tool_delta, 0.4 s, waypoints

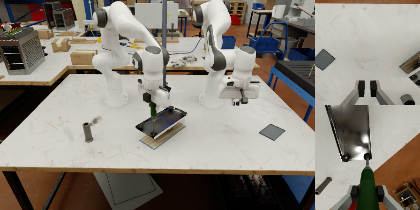R -18 531 892, 0 100 0, 67 0 -74, 31. L 407 547 950, 0 100 -1, -100 0 1, 10. Camera 805, 0 51 86, 100 0 0

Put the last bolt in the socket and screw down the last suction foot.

R500498500500500500490 L500500500500500500501
